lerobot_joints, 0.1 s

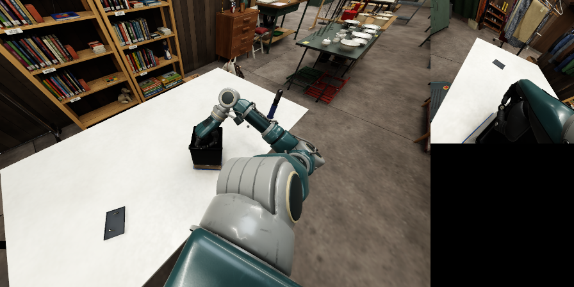R joints -36 45 52 116 98 -93 -51, 276 -383 217, -7 13 -99, 64 76 6, 6, tips 18 31 106, 18 59 108, 6 44 71, -10 41 63, -21 39 57. Torso joints 760. Base. Head -64 52. Camera 84 -73 714, 27 -55 -79, -90 -44 0
{"j1.pos": -35.6, "j2.pos": 45.2, "j3.pos": 51.6, "j4.pos": 116.2, "j5.pos": 97.9, "j6.pos": -92.8, "j7.pos": -51.0, "grip.pos": 6, "thumb_x.pos": 17.6, "thumb_y.pos": 30.9, "thumb_z.pos": 106.4, "index_x.pos": 18.1, "index_y.pos": 59.3, "index_z.pos": 108.5, "middle_x.pos": 6.5, "middle_y.pos": 43.8, "middle_z.pos": 70.9, "ring_x.pos": -9.9, "ring_y.pos": 40.7, "ring_z.pos": 62.9, "little_x.pos": -20.8, "little_y.pos": 39.3, "little_z.pos": 57.2, "t1.pos": 759.6, "forward.pos": 0.0, "left.pos": 0.0, "turn_left.pos": 0.0, "pan.pos": -63.8, "tilt.pos": 52.1}

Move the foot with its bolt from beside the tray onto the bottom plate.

{"j1.pos": -37.2, "j2.pos": 44.2, "j3.pos": 55.1, "j4.pos": 113.9, "j5.pos": 98.4, "j6.pos": -95.1, "j7.pos": -53.5, "grip.pos": 4, "thumb_x.pos": 17.3, "thumb_y.pos": 31.6, "thumb_z.pos": 106.1, "index_x.pos": 18.1, "index_y.pos": 57.6, "index_z.pos": 106.9, "middle_x.pos": 6.4, "middle_y.pos": 43.7, "middle_z.pos": 71.4, "ring_x.pos": -9.9, "ring_y.pos": 40.7, "ring_z.pos": 63.6, "little_x.pos": -21.4, "little_y.pos": 39.2, "little_z.pos": 57.7, "t1.pos": 759.6, "forward.pos": 0.1, "left.pos": 0.0, "turn_left.pos": 0.0, "pan.pos": -63.8, "tilt.pos": 52.1}
